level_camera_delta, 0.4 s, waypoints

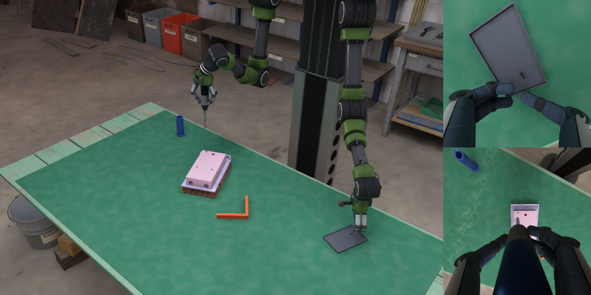R -89 874 1711, 0 100 4, 98 1 -22, 26, tips 0 -20 144, 12 24 146, -12 21 146. L 514 1185 1227, 3 99 -12, 9 11 99, 9, tips 0 14 129, 12 -12 130, -12 -13 130. Base. Camera 1231, -1 55 84, 100 1 0

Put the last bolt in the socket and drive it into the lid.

R500499500500500500485t500518493i500482493m500486495 L502501499502504496501t500499500i500500500m500500500 B500500500
